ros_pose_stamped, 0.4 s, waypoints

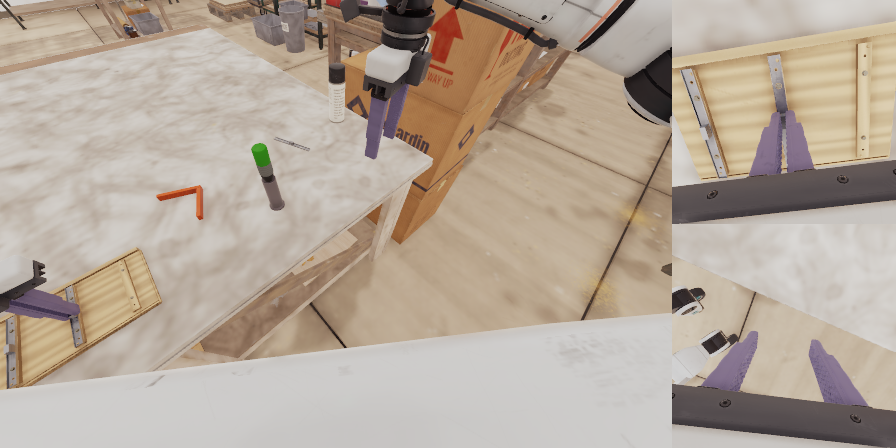R 532 -143 267, 1 2 -100, 77 -64 0, 70. L 324 570 34, 0 0 -100, 56 -83 0, 7. Base. Camera 141 -8 551, 56 -6 -82, -11 -99 0
right_pose: {position: {x: 0.5317, y: -0.1425, z: 0.2670}, orientation: {x: -0.906, y: -0.423, z: -0.009, w: 0.006}}
right_gripper: {position: 0.0697}
left_pose: {position: {x: 0.3240, y: 0.5703, z: 0.0335}, orientation: {x: 0.955, y: 0.295, z: -0.003, w: 0.001}}
left_gripper: {position: 0.0068}
base: {forward: 0.0000, left: 0.0000, turn_left: 0.000}

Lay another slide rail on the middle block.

right_pose: {position: {x: 0.5320, y: -0.1420, z: 0.2670}, orientation: {x: -0.906, y: -0.423, z: -0.009, w: 0.006}}
left_pose: {position: {x: 0.3245, y: 0.5702, z: 0.0315}, orientation: {x: 0.956, y: 0.294, z: 0.000, w: 0.001}}
left_gripper: {position: 0.0000}
base: {forward: -0.0001, left: 0.0001, turn_left: 0.001}
